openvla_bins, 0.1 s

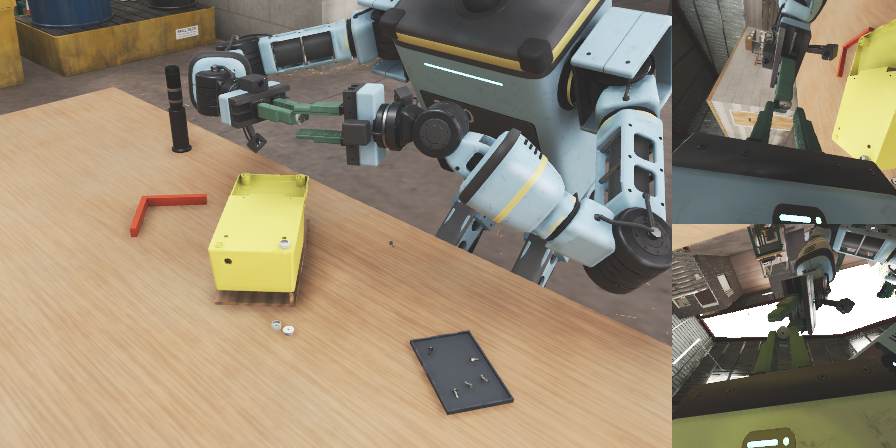R -63 -167 1005, 70 29 -66, 71 -35 61, 16. L -48 -154 989, -93 -10 34, 6 89 45, 28. Base. Camera 656, 0 -86 -51

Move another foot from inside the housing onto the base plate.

128 128 128 128 128 128 26 128 128 128 128 128 128 54 128 128 128
